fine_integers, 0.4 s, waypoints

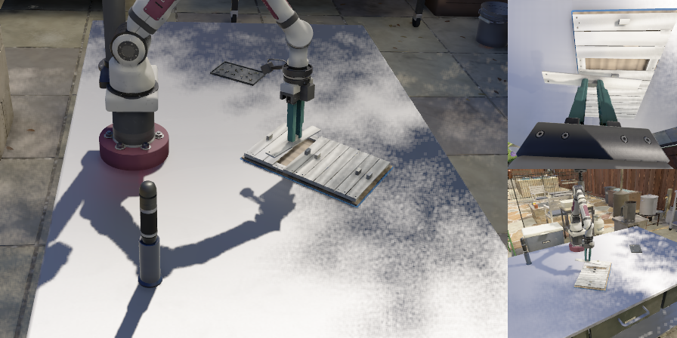R 384 -76 95, 4 -12 -99, 71 70 -6, 17. Camera 69 -1439 925, 13 82 -56, 99 -12 7
38432,-7566,9537,11697,28192,-1483,1657

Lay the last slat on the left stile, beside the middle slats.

40699,-2544,6305,10289,28175,-778,49
